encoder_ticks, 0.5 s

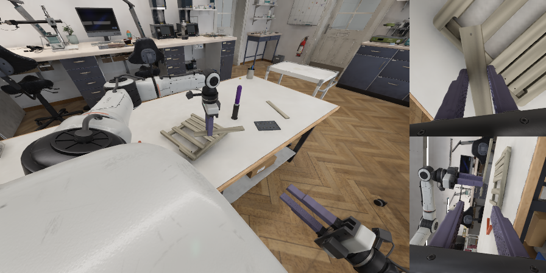R joints 53 32 -86 81 -6 41 -31, 450 81 900, 0 100 0, 0 0 -100, 46. L joints 66 75 -66 88 84 -91 -12, 441 493 884, 0 0 -100, 40 92 0, 33. Torso joints 349. Base. Head 55 42. Camera 118 69 1325, 43 61 -67, 82 -57 0
2651,2415,1074,2973,1983,2518,1700,46,2796,2901,1303,3052,3003,1016,1914,33,349,0,0,2048,2675,2526

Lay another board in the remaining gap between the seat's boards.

2650,2414,1074,2972,1983,2518,1699,46,2761,2913,1317,3015,3001,1041,2278,27,349,0,0,2048,2674,2526
